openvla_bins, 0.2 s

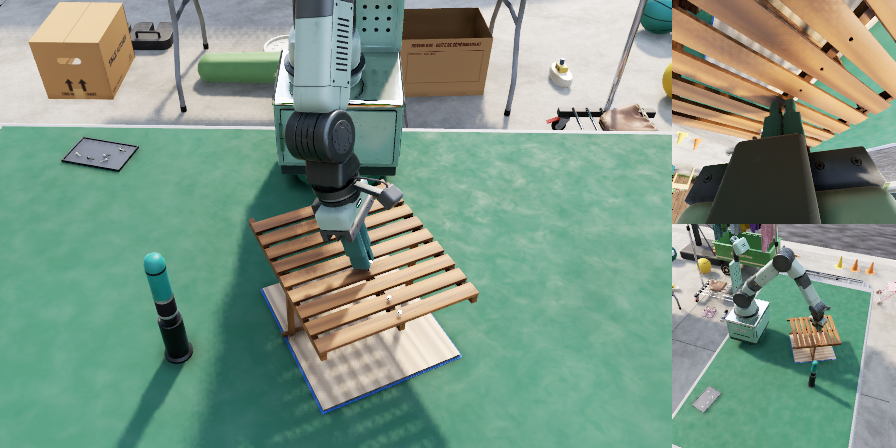R 40 53 998, 27 77 57, 36 -63 68, 6. Camera 910, 0 -73 -68

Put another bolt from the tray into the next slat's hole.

128 129 129 128 128 128 0
